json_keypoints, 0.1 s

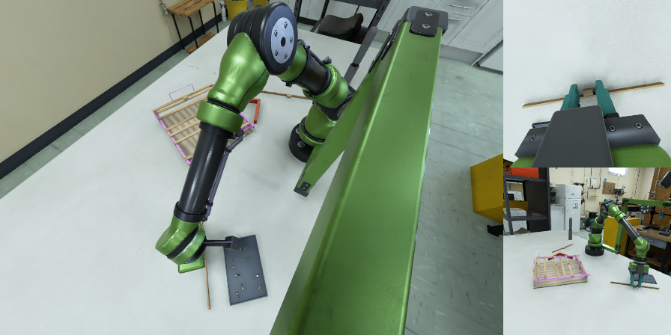R 152 499 25, 14 12 -98, 67 -74 0, 32. Camera 12 444 528, 23 -41 -88, -87 -49 0
{"arm": {"points": [135.4, 485.3, 143.1, 134.3, 518.4, 24.9, 168.9, 479.9, 25.1]}}

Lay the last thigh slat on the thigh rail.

{"arm": {"points": [135.5, 486.3, 135.6, 134.1, 519.4, 17.4, 168.9, 481.2, 17.6]}}
